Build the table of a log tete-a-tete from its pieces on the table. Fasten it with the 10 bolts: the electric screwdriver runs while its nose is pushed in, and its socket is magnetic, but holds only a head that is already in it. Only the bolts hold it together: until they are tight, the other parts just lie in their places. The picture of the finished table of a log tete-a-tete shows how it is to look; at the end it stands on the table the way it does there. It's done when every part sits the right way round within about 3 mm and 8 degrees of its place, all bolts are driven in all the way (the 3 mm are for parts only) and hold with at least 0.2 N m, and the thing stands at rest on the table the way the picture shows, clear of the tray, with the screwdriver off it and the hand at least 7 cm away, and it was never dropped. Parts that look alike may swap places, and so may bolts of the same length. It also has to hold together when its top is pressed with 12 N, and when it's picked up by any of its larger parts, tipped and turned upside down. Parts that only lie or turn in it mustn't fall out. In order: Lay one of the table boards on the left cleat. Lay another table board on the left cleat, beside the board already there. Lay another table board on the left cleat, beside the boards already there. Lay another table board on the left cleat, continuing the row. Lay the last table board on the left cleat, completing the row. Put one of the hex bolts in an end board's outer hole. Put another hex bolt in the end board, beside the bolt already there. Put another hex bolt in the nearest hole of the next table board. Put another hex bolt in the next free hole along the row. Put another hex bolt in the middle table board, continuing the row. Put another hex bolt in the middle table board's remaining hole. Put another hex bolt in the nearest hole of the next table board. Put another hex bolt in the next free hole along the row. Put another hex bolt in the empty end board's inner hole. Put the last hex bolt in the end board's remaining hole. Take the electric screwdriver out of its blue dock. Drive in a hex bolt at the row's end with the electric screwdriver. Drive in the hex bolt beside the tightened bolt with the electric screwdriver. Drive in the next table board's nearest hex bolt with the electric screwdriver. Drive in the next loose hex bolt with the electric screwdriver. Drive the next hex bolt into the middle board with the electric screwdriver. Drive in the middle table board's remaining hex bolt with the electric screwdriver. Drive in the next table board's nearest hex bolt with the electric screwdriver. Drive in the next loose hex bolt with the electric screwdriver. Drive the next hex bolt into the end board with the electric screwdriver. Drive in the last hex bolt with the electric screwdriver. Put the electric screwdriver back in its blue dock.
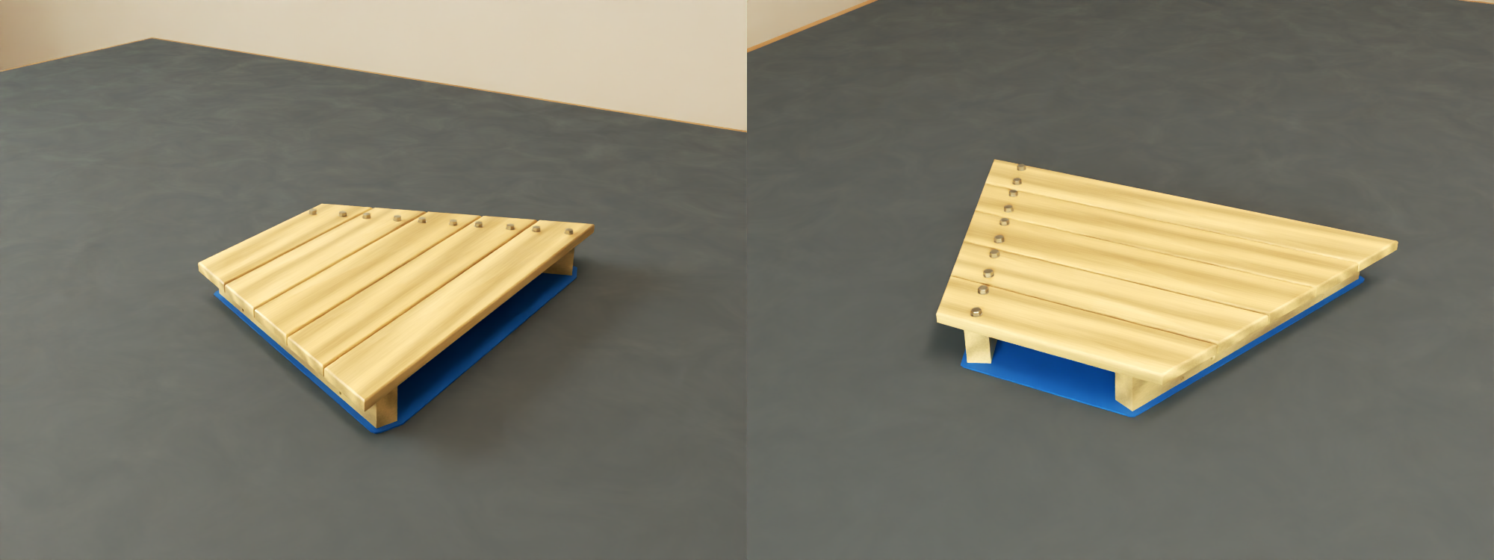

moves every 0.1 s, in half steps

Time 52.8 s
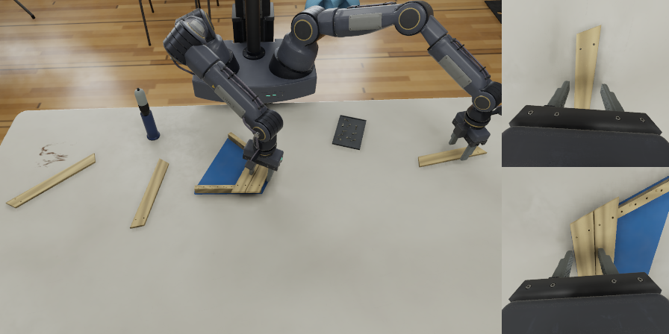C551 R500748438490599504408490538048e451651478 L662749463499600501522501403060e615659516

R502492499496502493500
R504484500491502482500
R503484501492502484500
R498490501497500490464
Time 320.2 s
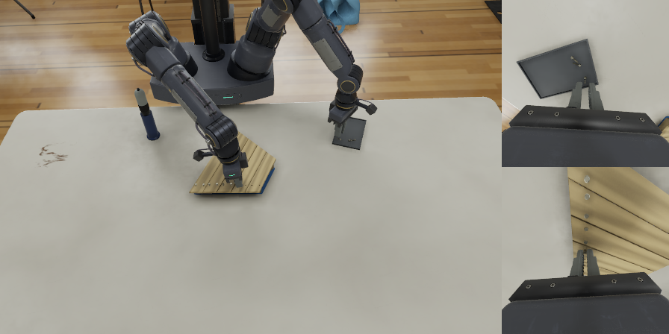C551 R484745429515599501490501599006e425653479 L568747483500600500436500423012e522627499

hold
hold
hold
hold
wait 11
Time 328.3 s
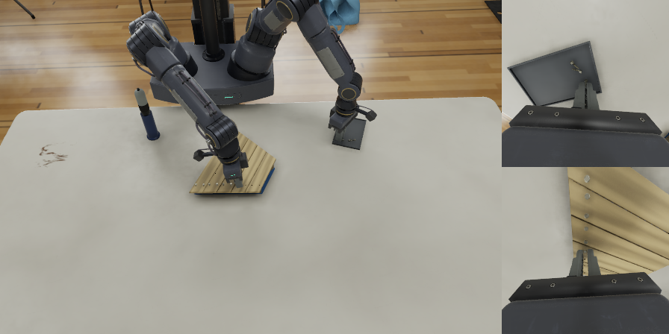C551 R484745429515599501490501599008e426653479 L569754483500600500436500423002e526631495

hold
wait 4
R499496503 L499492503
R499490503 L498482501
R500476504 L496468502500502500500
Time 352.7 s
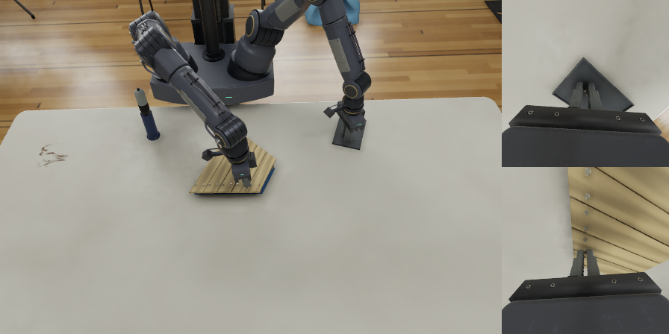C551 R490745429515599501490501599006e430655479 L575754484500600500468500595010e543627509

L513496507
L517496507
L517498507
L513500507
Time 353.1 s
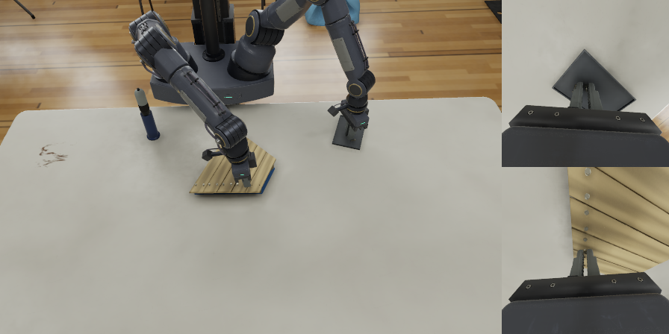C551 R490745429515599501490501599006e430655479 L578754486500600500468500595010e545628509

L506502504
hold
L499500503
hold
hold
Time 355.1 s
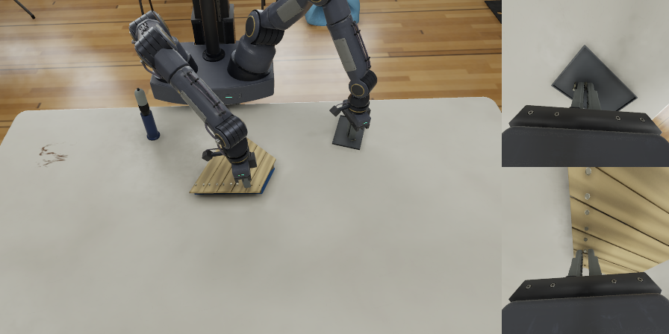C551 R490745429515599501490501599010e430656479 L579754486500600500468500595006e545628510

R497482504 L496462502
R498472505500500500504 L490450498500502504500
R496460506 L474450488499502512500
R490448512 L455458478497504521500
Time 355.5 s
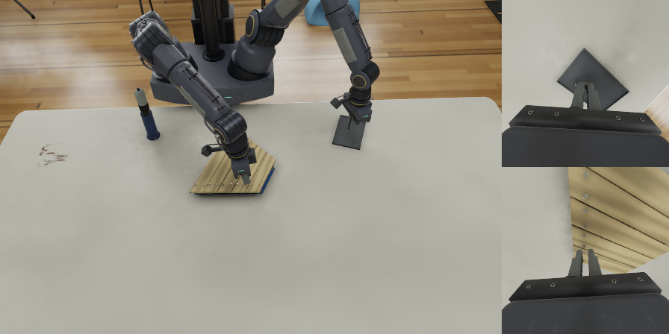C551 R490740429514599501490501599010e429652480 L577745485496600500469499595006e542623514

R481442521 L430472463496506531500
R474444529 L412484455493506539500
R468452534 L400486447491506545500
R467466532 L397488447490506547500
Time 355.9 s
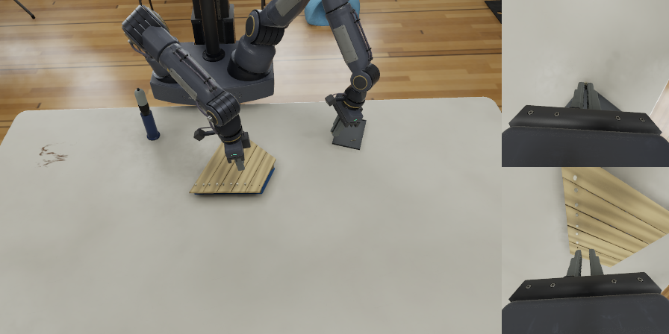C551 R486730434515599500490501599014e423641485 L562741477474596498473495596006e544624515

R476478523 L396490445490506547500
R485486514 L395490443490506547500
R493492508 L395488443488506548500
L397484447488506547500
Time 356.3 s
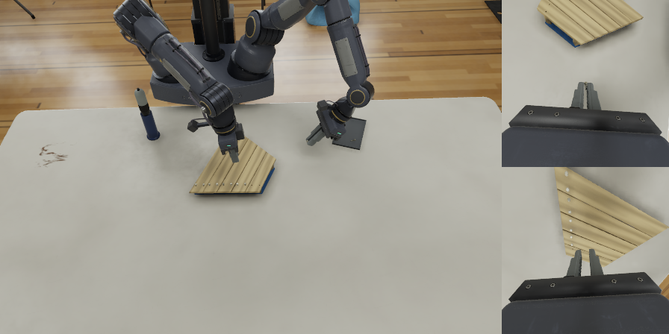C551 R482725438515599501490501599014e420637487 L537739464438579494481492598006e548631509

L401484447488504547500
L400484443488504548500
L400484443488504547500
L398484444488502547500
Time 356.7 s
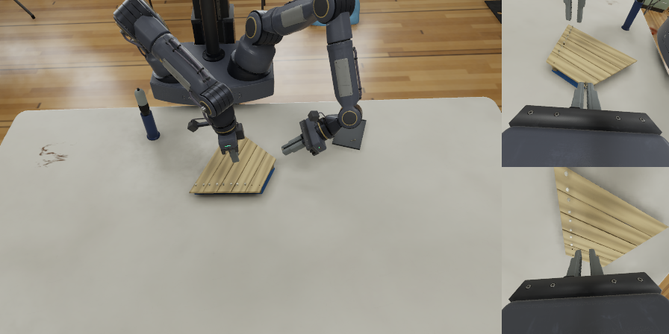C551 R482725438514599501490501599014e420637487 L518736454418556492486494599006e552641502

L401484447488502547500
L406486451488502542500
L409490456488500535500
L419494467491498527500
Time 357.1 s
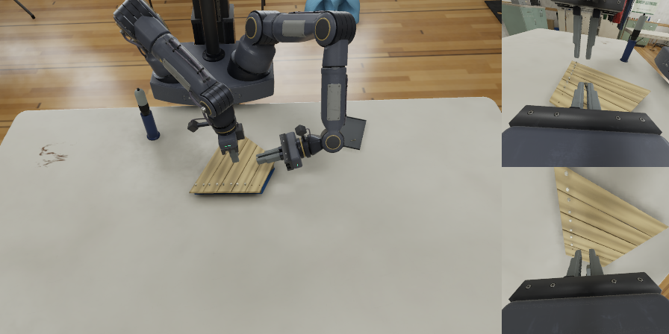C551 R482725438514599501490501599014e420637487 L495733442403524490490499599006e553655493

L428500478495500516500
L445506488498500505500
L460506496499500503500
L475504499
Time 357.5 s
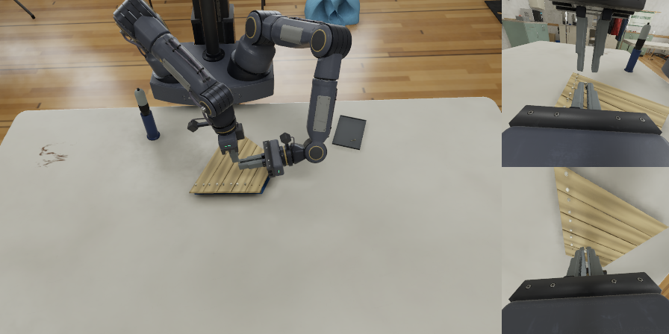C551 R482725438514599501490501599014e420637487 L484733438402515490490500599006e551660489

L487500500
hold
hold
hold
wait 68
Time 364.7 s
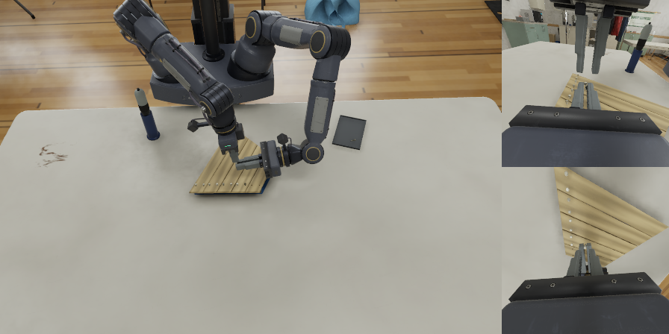C551 R482725438514599501490501599014e420637487 L481734438402515490490500599006e550661488

L503498501
L508496503
L521494505
L536492509501500497500
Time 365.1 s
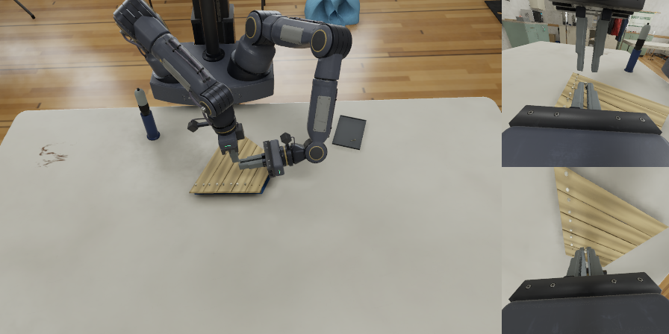C551 R482725438514599501490501599014e420637487 L485733439402515490490500599006e551660489

L552494514501500493500
L566498525503500487500
L573500535503500479500
L577504546503500470500
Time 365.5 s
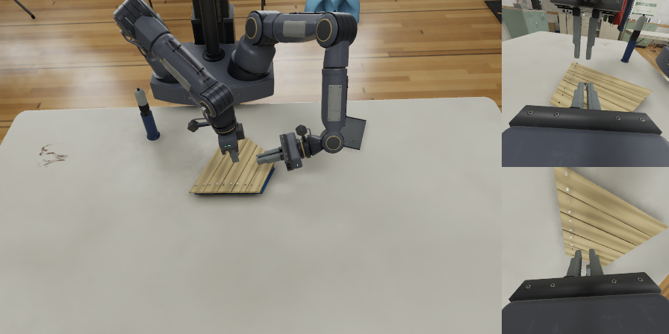C551 R482725438514599501490501599014e420637487 L500733444404527490489500599006e554654494

L579510554503500462500
L579512559506502459500
L582514560505502457500
L585512558505500457500
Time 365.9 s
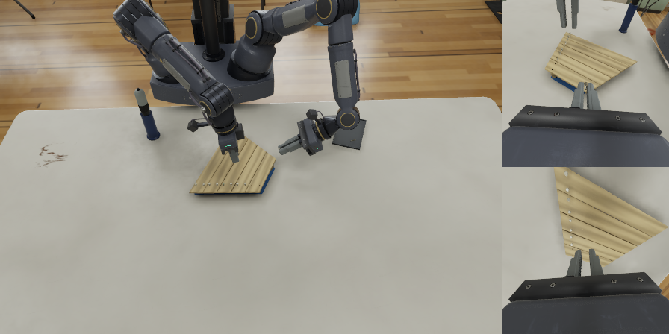C551 R482725438514599501490501599014e420637487 L518736456417555491489501599006e554641503

L588512559506500459500
L589512561507502456500
L584512561507502456500
L586510560505500457500
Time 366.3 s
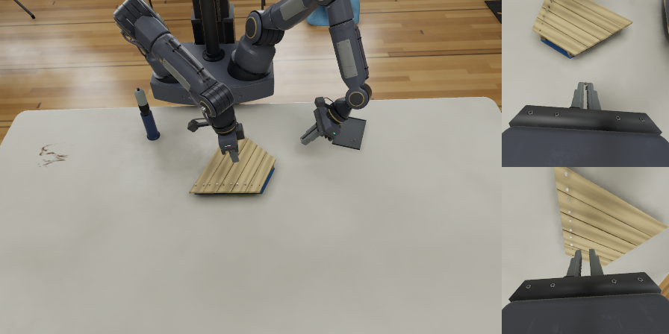C551 R482725438514599501490501599014e420637487 L535738466435576493490500599006e551631511

L587508562505500457500
L590508562505500457500
L588508559505500457500
L588508559508500458500
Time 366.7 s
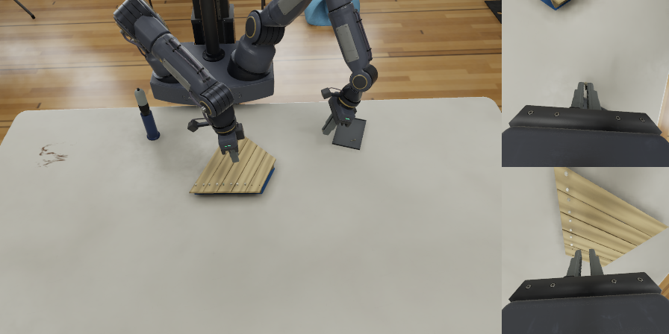C551 R482725438514599501490501599014e420637487 L557741480465594496489500599006e547624518

L588506559507500456500
L583506554506502459500
L573510548504502464500
L563520540504500469500
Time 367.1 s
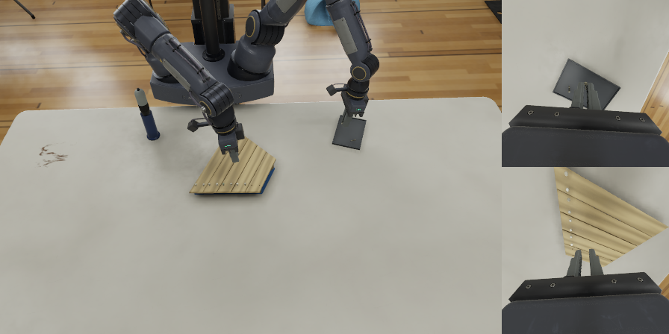C551 R482725438514599501490501599014e420637487 L575743491492600499490500600006e545621521

L544528529503498479500
L522534518501500488500
L506530508
L499522503501500497500
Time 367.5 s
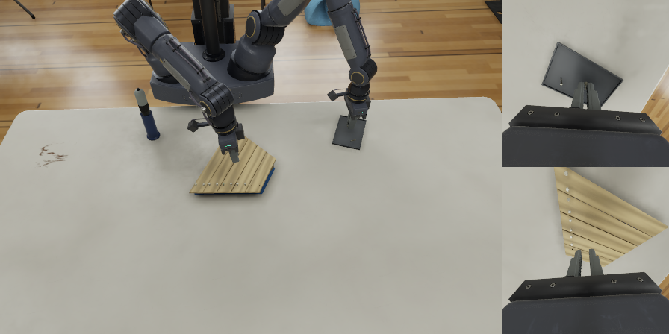C551 R482725438514599501490501599014e420637487 L580750494500600500490500600006e546624518

L497512504
hold
hold
L498498501
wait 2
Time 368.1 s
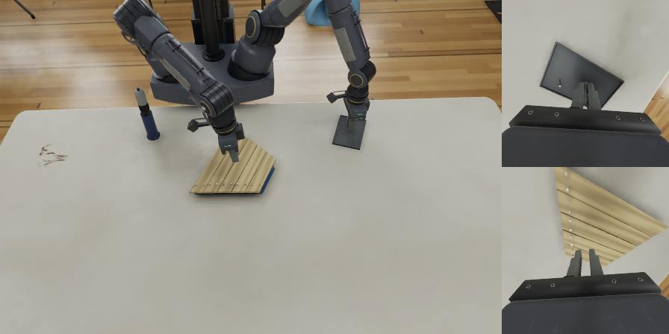C551 R482725438514599501490501599014e420637487 L580751494500600500490500599006e547625516

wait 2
L498500501
L498502501
L499504503
L499504503
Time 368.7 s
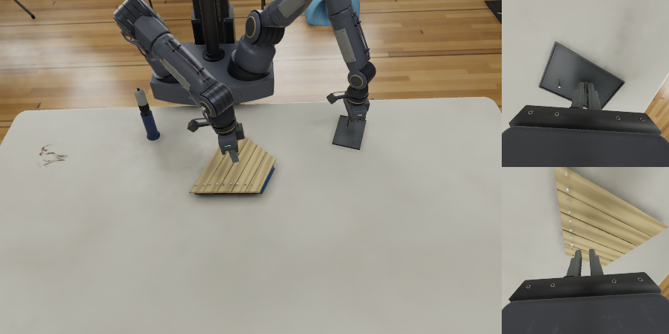C551 R482725438514599501490501599014e420637487 L580752494500600500490500599006e547625516

L498504501
L498504501
L500504500
hold
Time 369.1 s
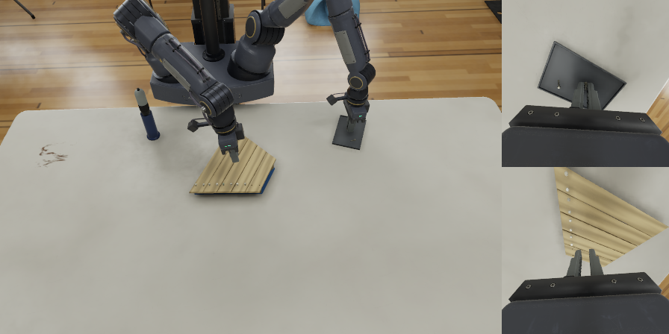C551 R482725438514599501490501599014e420637487 L580753494500600500490500599006e548626515

L498502501
L497502504
L497502504
L498502501
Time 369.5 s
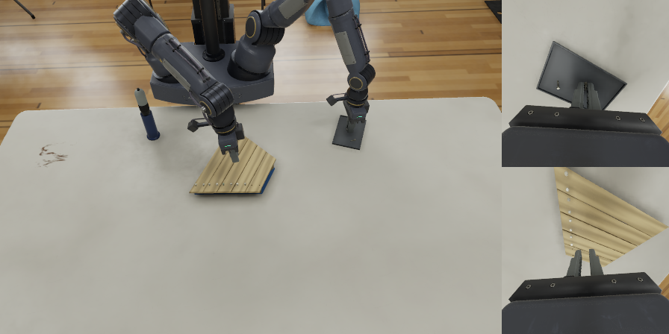C551 R482725438514599501490501599014e420637487 L580754494500600500490500599006e548626515

L498502501
L498498501
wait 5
L499498503500500500515
L498498501500500500504
hold
hold
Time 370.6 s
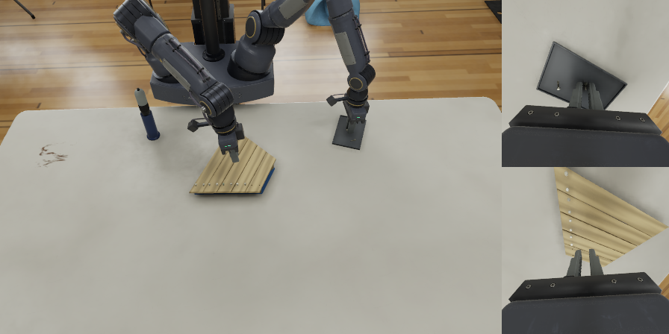C551 R482725438514599501490501599014e420637487 L580754494500600500490500599010e548627515

hold
hold
hold
hold
L499498503
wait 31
L498496501
hold
L501496502
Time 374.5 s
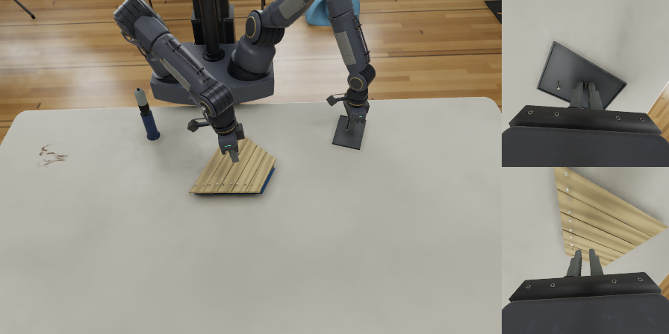C551 R482725438514599501490501599014e420637487 L580754494500600500490500599010e548626515

L505496502
L506498504
L502502504500500500490
hold
